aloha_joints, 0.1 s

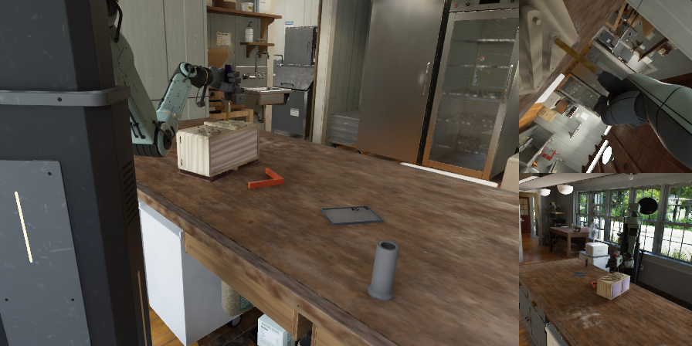R joints 9 33 91 -51 -52 -50, 774 -303 315, 10 -99 -5, 99 10 -6, 0, tips 44 76 123, 27 50 77, 7 48 77, -13 45 71. Torso joints 561. Base. Camera -622 -312 425, 95 -3 -32, -3 -100 2
[0.163, 0.574, 1.586, -0.885, -0.915, -0.875, 0.00, 0.044, 0.076, 0.123, 0.027, 0.050, 0.077, 0.007, 0.048, 0.077, -0.013, 0.045, 0.071, 0.561, 0.000, 0.000, 0.000]

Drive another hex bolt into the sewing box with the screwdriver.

[0.160, 0.571, 1.577, -0.910, -0.908, -0.868, 0.00, 0.043, 0.078, 0.122, 0.028, 0.057, 0.070, 0.006, 0.051, 0.074, -0.013, 0.046, 0.069, 0.561, 0.000, 0.000, 0.000]
